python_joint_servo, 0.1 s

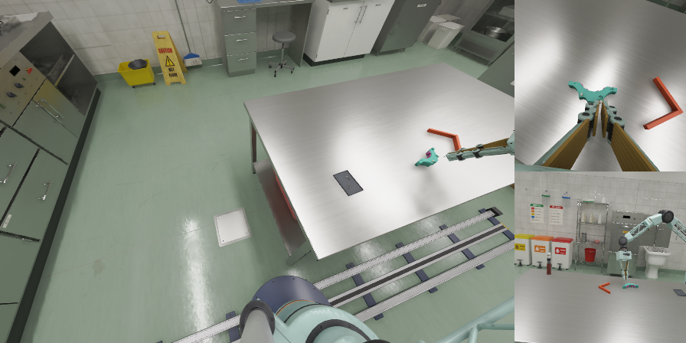R joints 18 53 76 35 57 65, 968 -139 71, 14 45 -88, 97 -25 2, 6. Torso joints 8. Base. Head 38 56. Camera 36 254 666, 44 35 -83, 62 -79 0
arm.servo_j([0.315, 0.927, 1.326, 0.604, 0.998, 1.140])
arm.gripper.move(0.006)
torso.move(0.008)
base.move(0.000, 0.000, 0.000)
head.move(0.666, 0.974)

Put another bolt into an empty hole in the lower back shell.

arm.servo_j([0.307, 0.910, 1.375, 0.638, 0.934, 1.093])
arm.gripper.move(0.000)
